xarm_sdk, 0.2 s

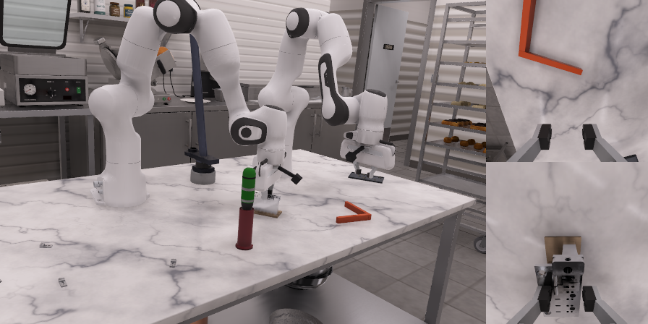R 395 -14 830, 0 0 -100, 50 -87 0, 36. L 521 328 890, 0 -1 -100, -100 -1 0, 36. Camera 1328 -910 1257, -74 62 -25, 63 77 6
right.set_servo_cartesian([394.8, -14.1, 829.5, 179.9, 0.2, 29.9])
right.set_gripper_position(379)
left.set_servo_cartesian([520.8, 327.8, 890.2, -180.0, -0.3, -89.3])
left.set_gripper_position(379)

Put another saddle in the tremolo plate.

right.set_servo_cartesian([394.9, -14.7, 838.5, 180.0, 0.2, 29.9])
